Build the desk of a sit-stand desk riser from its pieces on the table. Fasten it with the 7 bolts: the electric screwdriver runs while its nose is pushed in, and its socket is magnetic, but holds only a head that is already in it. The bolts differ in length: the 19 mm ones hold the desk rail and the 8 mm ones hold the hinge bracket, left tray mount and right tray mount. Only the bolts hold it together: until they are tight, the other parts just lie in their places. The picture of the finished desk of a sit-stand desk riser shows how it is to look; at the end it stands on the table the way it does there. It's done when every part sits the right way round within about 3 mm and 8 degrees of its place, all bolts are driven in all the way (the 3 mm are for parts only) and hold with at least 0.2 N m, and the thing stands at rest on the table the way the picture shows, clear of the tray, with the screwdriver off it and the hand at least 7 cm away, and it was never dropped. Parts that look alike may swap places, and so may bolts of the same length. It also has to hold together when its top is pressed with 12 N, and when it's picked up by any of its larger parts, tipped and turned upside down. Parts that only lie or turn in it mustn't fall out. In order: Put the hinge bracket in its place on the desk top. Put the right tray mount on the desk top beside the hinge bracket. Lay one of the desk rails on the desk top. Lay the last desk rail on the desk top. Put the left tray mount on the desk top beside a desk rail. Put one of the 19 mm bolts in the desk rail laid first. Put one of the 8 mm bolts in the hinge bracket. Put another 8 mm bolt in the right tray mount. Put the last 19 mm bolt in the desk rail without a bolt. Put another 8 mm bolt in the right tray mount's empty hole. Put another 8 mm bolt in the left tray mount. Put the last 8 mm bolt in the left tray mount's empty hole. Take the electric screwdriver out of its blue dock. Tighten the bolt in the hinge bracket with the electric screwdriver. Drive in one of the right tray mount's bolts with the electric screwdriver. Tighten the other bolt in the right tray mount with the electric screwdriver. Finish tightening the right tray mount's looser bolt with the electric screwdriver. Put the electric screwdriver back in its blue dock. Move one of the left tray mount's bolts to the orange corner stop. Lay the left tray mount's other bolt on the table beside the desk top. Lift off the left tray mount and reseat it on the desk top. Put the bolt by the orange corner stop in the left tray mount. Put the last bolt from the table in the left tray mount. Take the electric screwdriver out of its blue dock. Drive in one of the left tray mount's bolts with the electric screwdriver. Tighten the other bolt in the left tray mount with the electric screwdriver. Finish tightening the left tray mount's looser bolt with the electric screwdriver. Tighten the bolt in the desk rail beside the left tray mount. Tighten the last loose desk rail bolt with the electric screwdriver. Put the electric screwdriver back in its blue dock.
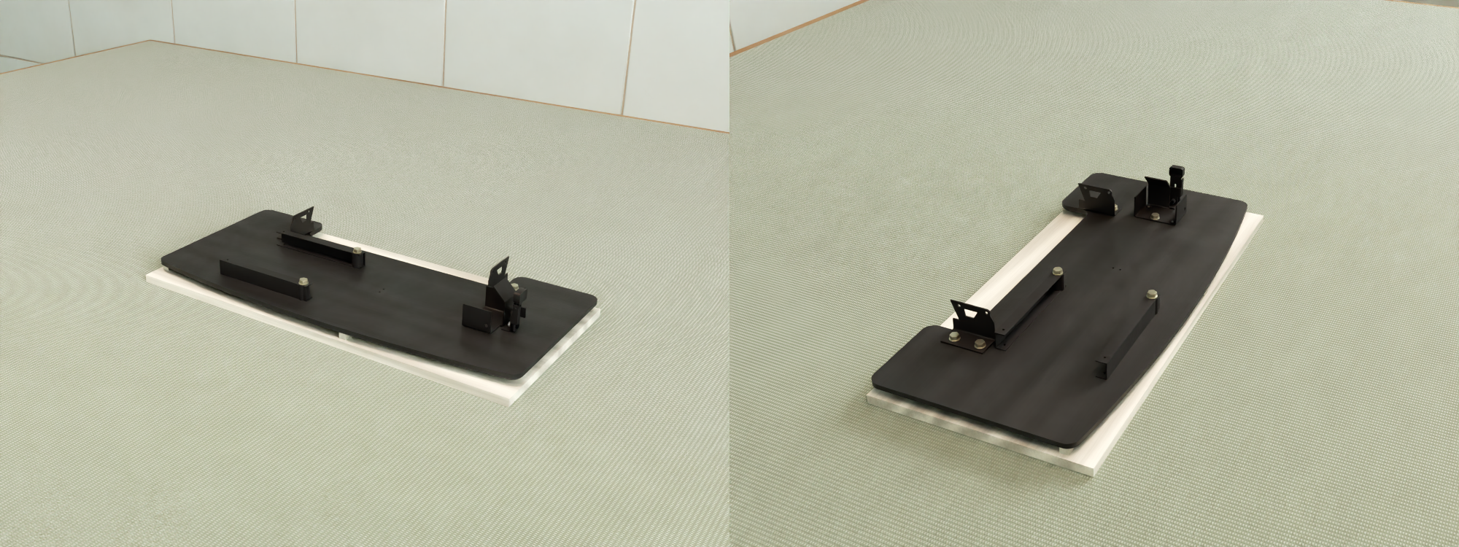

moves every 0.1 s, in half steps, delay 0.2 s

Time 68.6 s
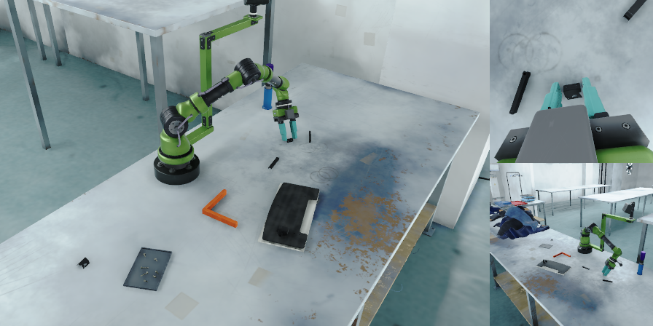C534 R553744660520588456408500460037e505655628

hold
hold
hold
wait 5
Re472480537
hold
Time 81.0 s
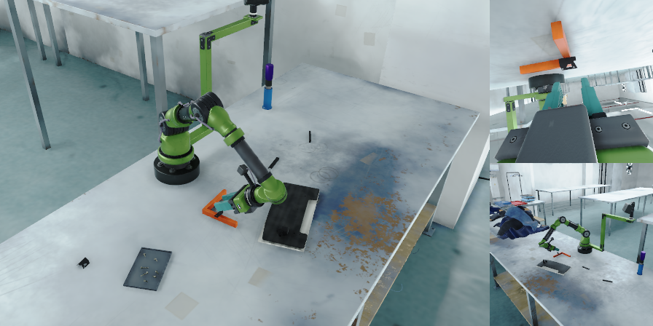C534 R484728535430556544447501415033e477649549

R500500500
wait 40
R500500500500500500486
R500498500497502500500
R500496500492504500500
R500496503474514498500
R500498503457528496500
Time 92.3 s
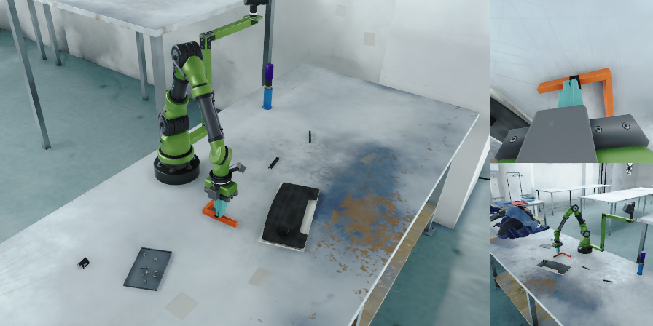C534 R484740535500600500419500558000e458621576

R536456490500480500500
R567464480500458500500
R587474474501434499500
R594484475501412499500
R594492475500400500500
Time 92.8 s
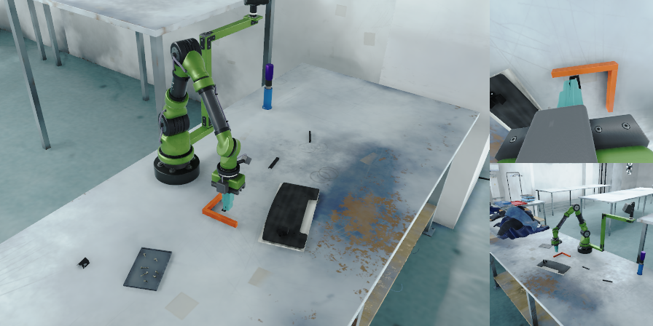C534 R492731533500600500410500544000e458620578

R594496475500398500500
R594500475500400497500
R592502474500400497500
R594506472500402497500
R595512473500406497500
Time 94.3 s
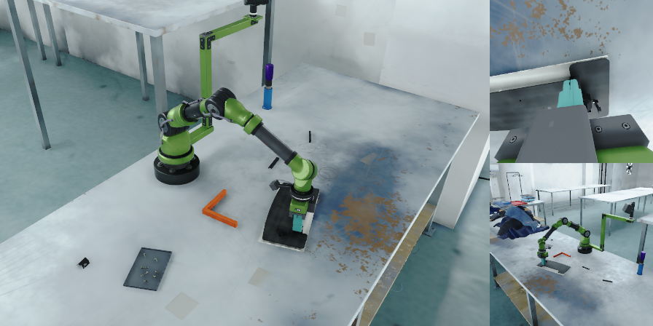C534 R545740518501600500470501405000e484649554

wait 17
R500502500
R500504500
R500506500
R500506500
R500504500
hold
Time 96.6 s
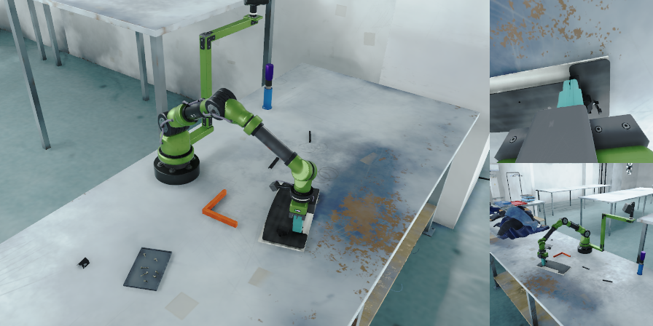C534 R545741518501600500470501405000e484650554

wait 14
R500500500500500500514
R500500500500500500509
hold
hold
hold
hold
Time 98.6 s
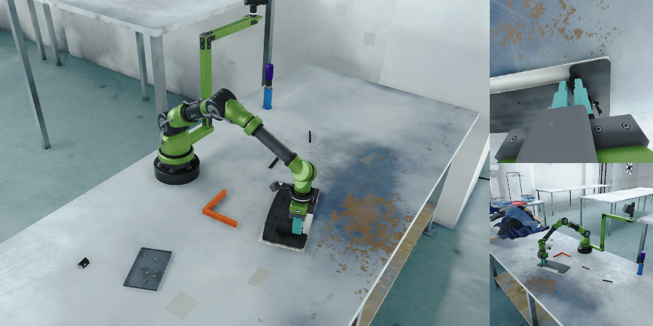C534 R545741518501600500470501405014e484650553

hold
R500498500
R500492500
R499480499
R499468499500500500512
R501468499
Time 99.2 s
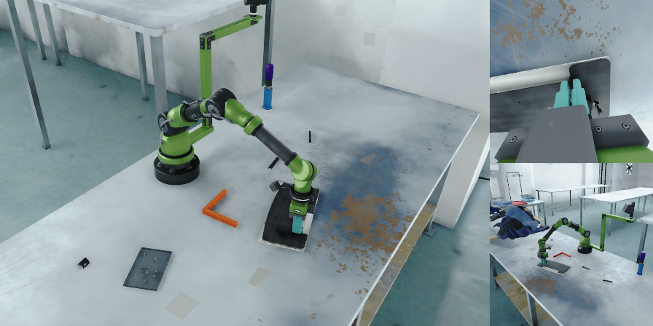C534 R545741518501600500470501405008e484649554

R501474499
R500486500
hold
hold
R500500500
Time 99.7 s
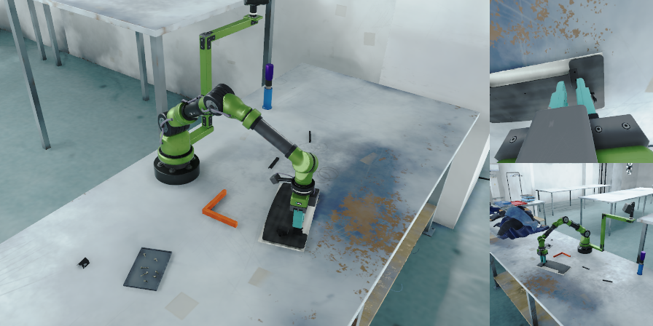C534 R545734518501600500470500405020e483647555

hold
hold
hold
hold
hold
Re512496514
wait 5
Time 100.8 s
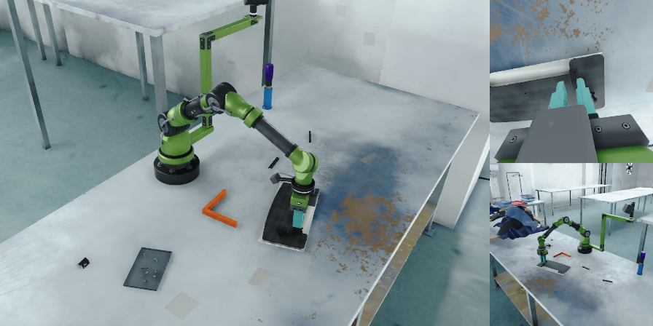C534 R545734518501600500470501405020e484646557

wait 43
R500500500500500500540
R500494503500500500540
R502488504500500500540
R503474511500500500540
R505460524500500500540
R510460548500500500540
R516466572500498500540
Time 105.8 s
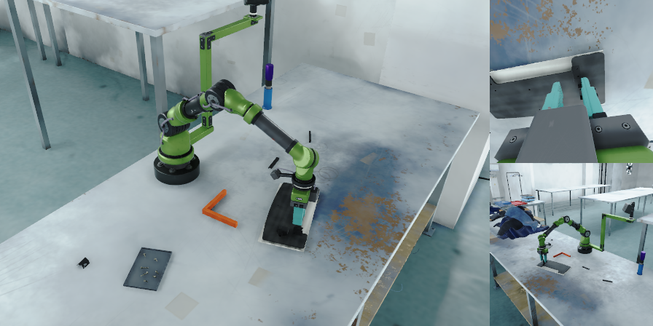C534 R545729520501600500470501405041e484645558

R518476590501498499532
R520484600500498497500
R523492602
R524496601500496497500
R522498600500496497500
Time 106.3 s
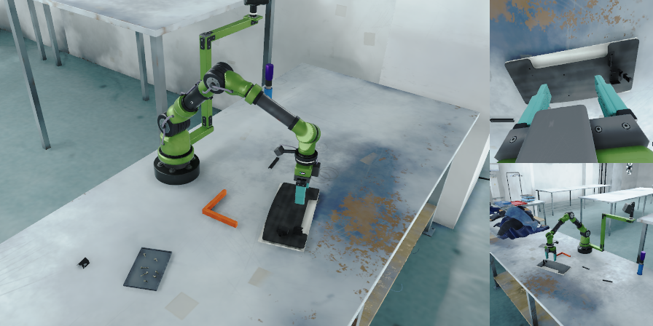C534 R550722542502600500471501404084e482636568

R523500602500496497500
R523504602500496497500
R520504600500496497500
R520502600500496497500
R521500601501496496500
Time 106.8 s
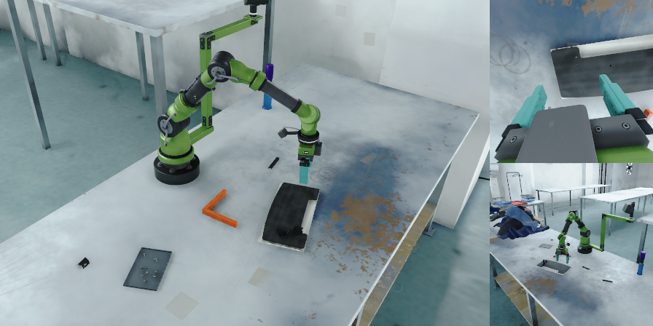C534 R556722570505600499475501403092e484631580

R521500601501494496500
R521500601498494496500
R521500601498496496500
R520500600500496497500
R520500600500496497500
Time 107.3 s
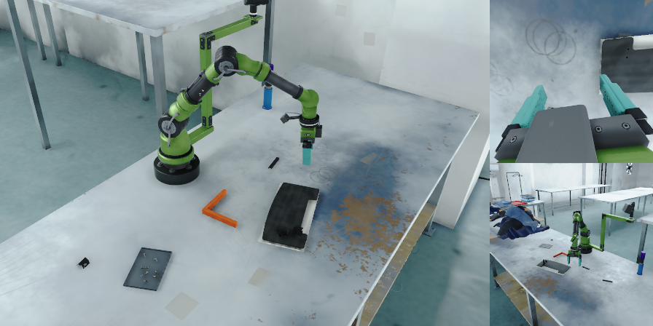C534 R562722599508600499479501402092e487631590

R522498600498496496500
R522500600498496496500
R520502600501496496500
R520500600501496496500
R521500601500496497500
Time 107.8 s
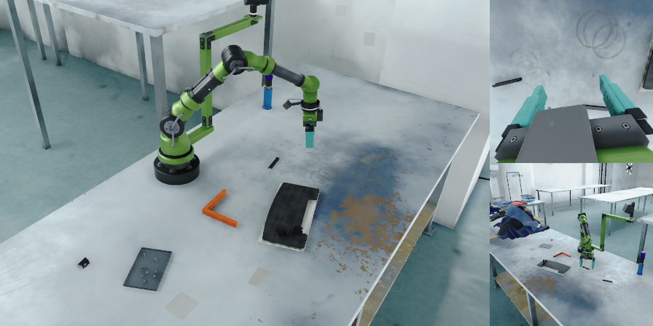C534 R568722626512599498483500402092e493634602

R523506602498496496500e529538548
R522510600500496497500
R519524594500496497500
R516540586
R511558567
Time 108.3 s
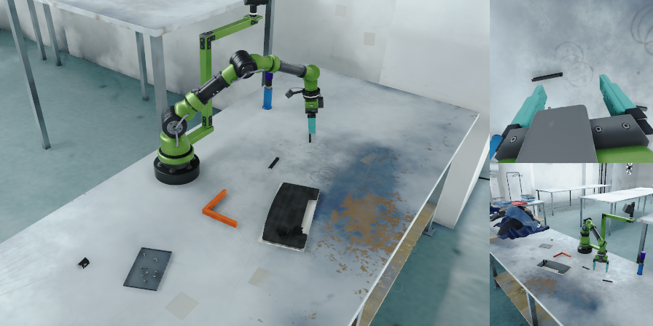C534 R574724654514599498486500401092e501644616

R507574545
R505562524
R502536510
R501516501
R500510500
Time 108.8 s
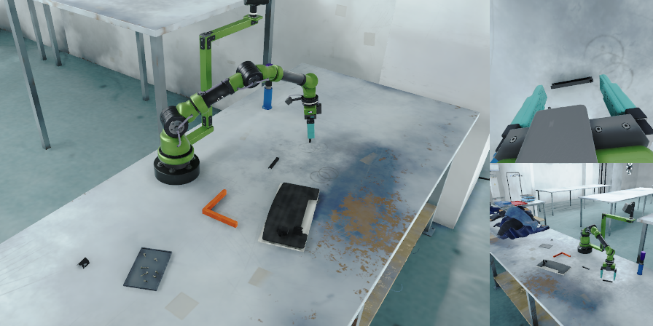C534 R576739668515599498487500401092e507658627

hold
hold
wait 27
R500502500
R500504500
R499510499
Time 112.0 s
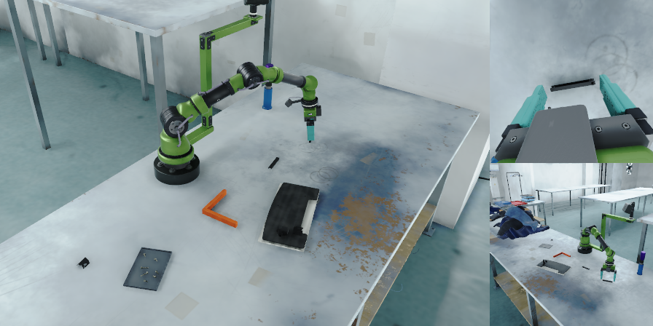C534 R576741668515599498487500401092e507659627

R500516497
R501518499
R500514500
R500508500500500500460
R500502500500500500460
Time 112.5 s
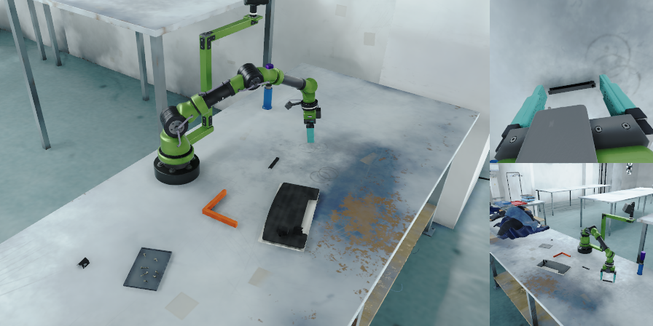C534 R576744668515599498487500401092e508660627

R500500500500500500460
hold
R500500500500500500460
R500500500500500500490
R500500500500500500490
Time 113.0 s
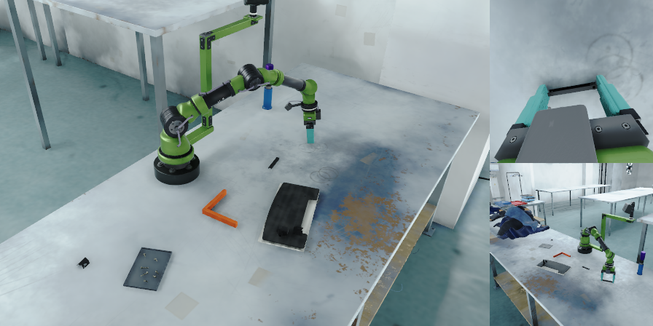C534 R576745668515599498487500401081e508661627

R500500500500500500490
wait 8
Re492494514
hold
hold
hold
hold
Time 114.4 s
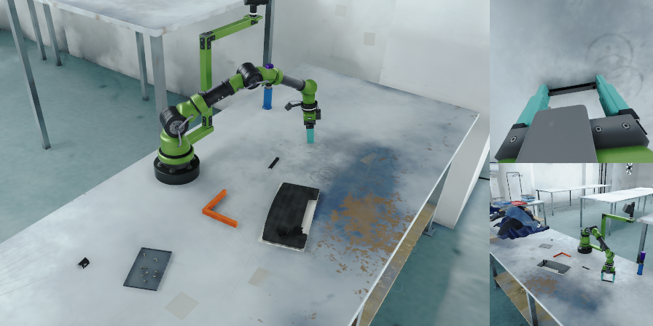C534 R576745668515599498487500401081e507660629

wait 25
R500496500
R500488500
R499472499e499488486
R497458492
R489444468
R478438444
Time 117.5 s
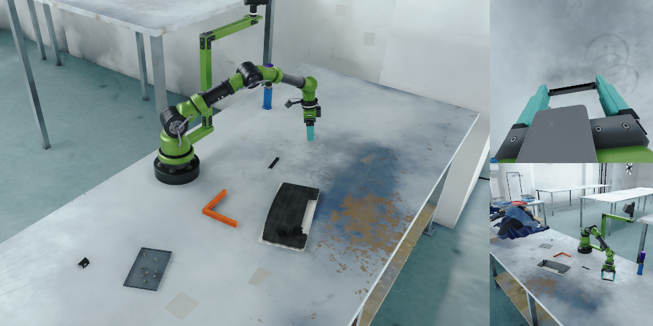C534 R576741667515599498487500401081e507659628

R471450422
R467468409500502500500
R466484404
R466492404499502501500
R466496404499502501500
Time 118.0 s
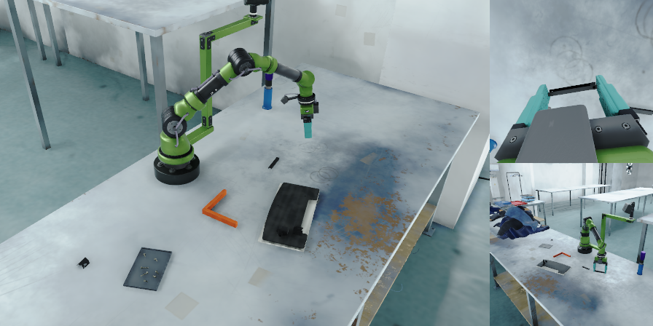C534 R569729648516599499486501401081e499642616

R466498407499504501500
R464500407
R462502405500502500500
R462504405500504500500
R464504407
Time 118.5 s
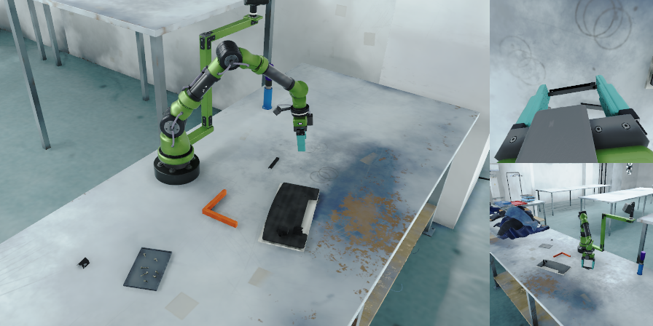C534 R559728622515599498484500401081e489631602

R462502405
R461500404500502500500
R461498404500504500500
R464498404
R466500404499502501500
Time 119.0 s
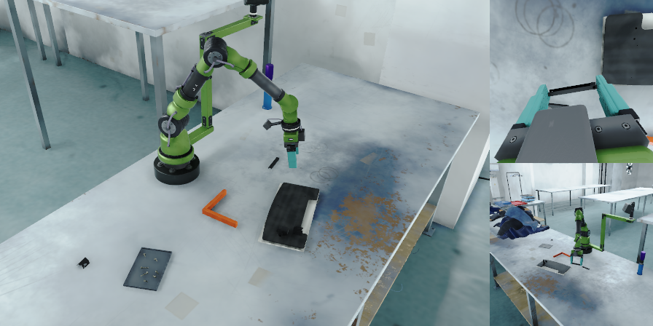C534 R549729595516599498482501402081e479625592

R466502407499502501500
R465508411500502500500
R465518414500502500500
R469534425
R476548440
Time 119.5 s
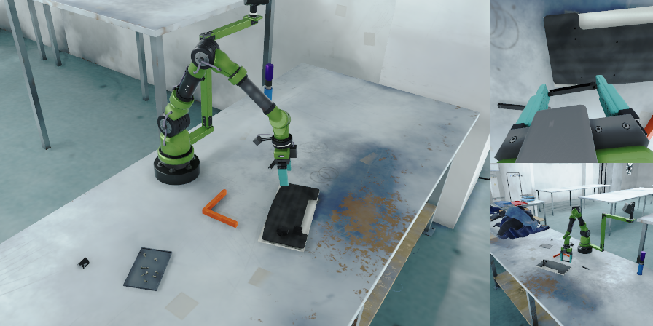C534 R539730570516599497480501402081e472623584

R486544465
R497530489
R501516499
R500508500
R500504500
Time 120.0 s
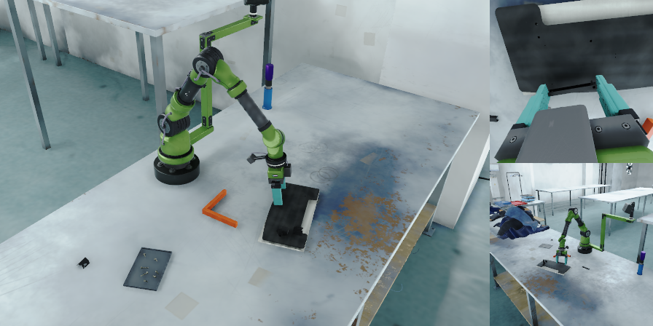C534 R535740559515599497479500402081e474627577

hold
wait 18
R501502499
R503504500
R503506500
hold
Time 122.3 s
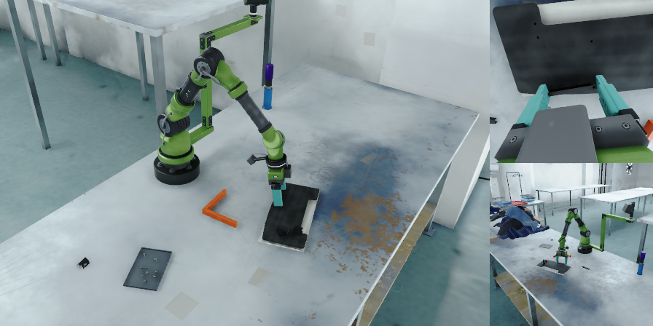C534 R535741559515599497479500402081e475627576

R500502500
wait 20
R500502500500500500514
R500502500500500500505
R500500500
hold
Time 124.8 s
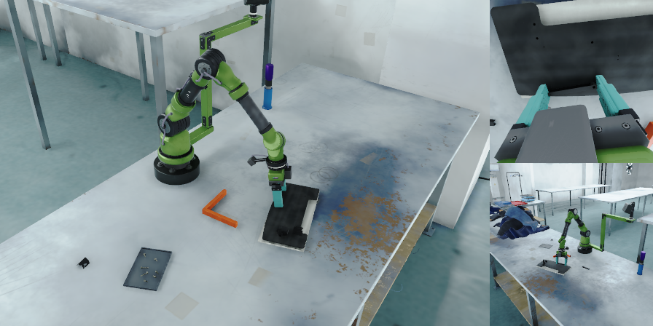C534 R535742559515599497479500402081e476628576

hold
hold
R500498500
R500496500
R500488500
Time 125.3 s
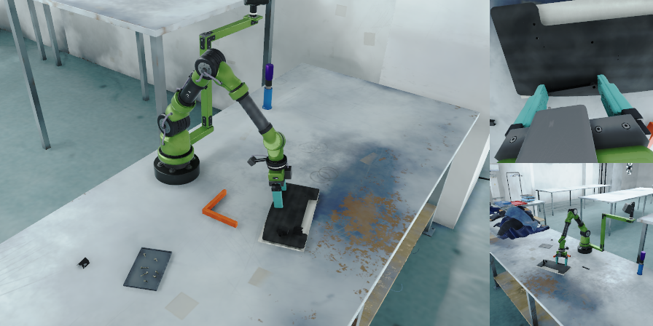C534 R535742559515599497479500402086e476628576

R500478500
R500474500
R500476500
R500482500
hold
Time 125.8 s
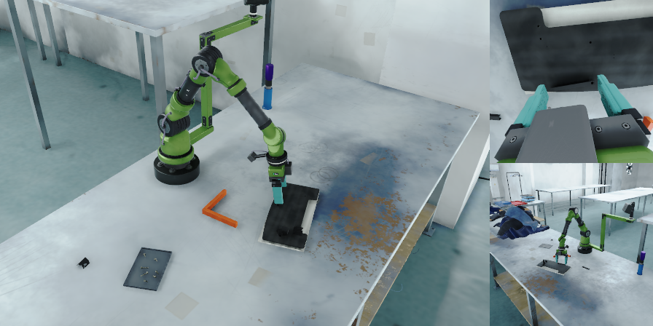C534 R535737559515599497479500402086e473626577

hold
hold
hold
Re505500510
hold
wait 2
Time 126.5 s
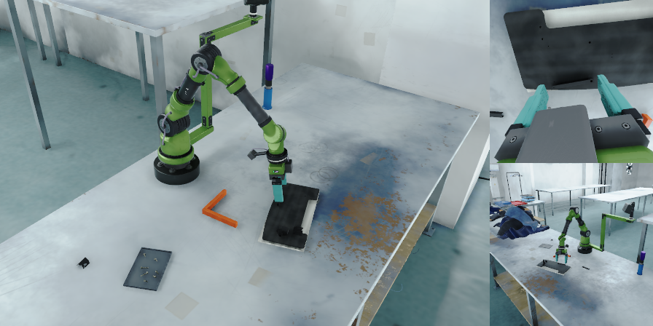C534 R535735559515599497479500402086e473625579

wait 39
R500500500500500500506
R500496500
R500490500
R500480508502502504500
R500466524505502507500
R499464545511504518500
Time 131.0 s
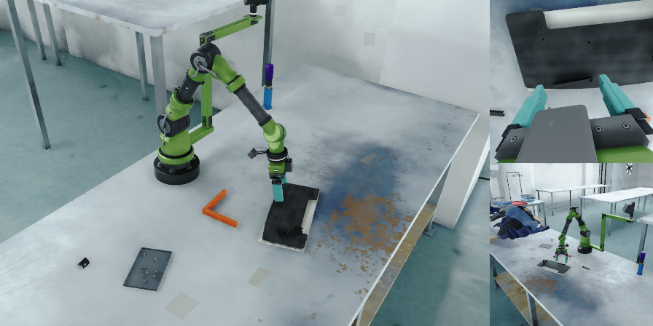C534 R535734559515599497479500402092e472625580

R500468568517506535500
R499478581522508547500
R498486588526512557500
R497492592528512564500
R497496595527512565500
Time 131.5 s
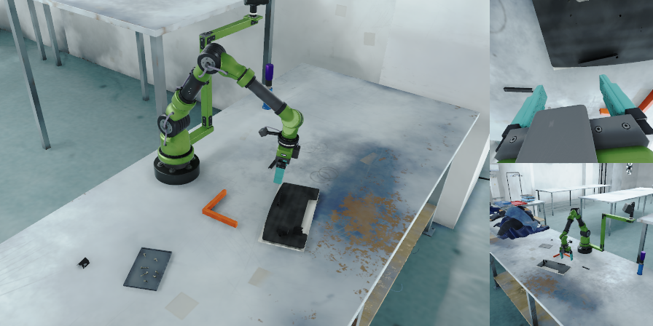C534 R535725575486598512472507404092e477626582

R495500596524510568500
R494504595524510571500
R495512594524508568500
R495522591521506563500
R496536578515504549500
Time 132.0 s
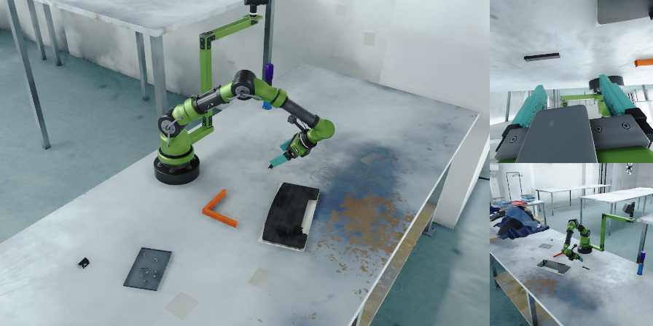C534 R534725601433565536457506410092e502647582

R498550558508502532500
R500548535505502518500
R502538515
R502524504
R500514500
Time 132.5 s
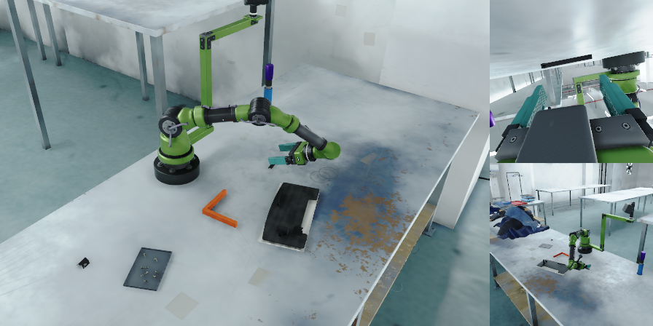C534 R534736618417535543454500411092e515673587

R500506500
hold
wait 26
R500502500
R499506499
R499510499
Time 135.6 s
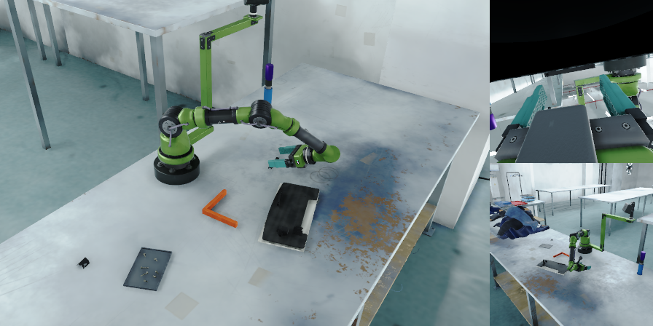C534 R534738618417536543454500411092e516676587

R499512499
R500514500
R500514500
R500510500
R500506500500500500460
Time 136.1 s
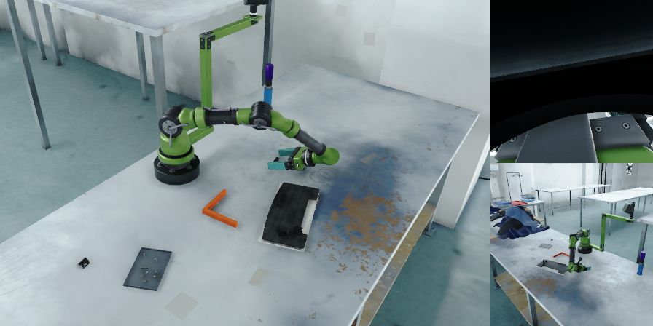C534 R533741618417536543454500411092e516677587

R500502500500500500460
R500500500500500500460
R500500500500500500460
R500500500500500500490
R500500500500500500490
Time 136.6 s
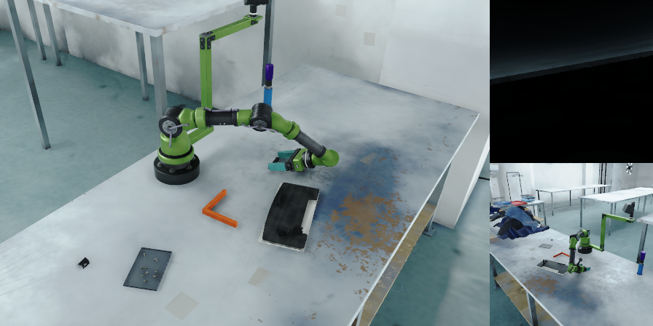C534 R533743618417536543454500411081e517679588

R500500500500500500490
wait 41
R500498500
R501494499
R501486499
R501470496497500500500
R502456489490504499500
R510452468472512498500
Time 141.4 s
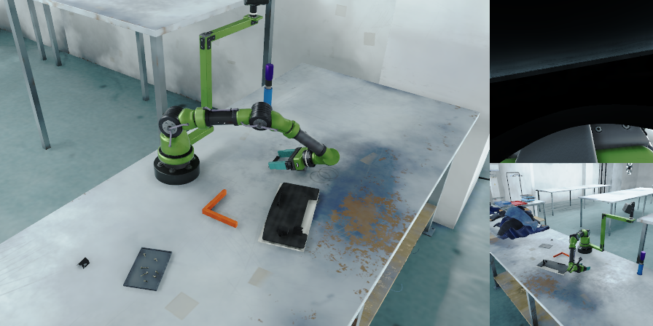C534 R534740617417536543454500411080e516678587

R516458447452522496500
R517470440433532496500
R517482440425542496500
R516490444426550495500
R518494446429554494500
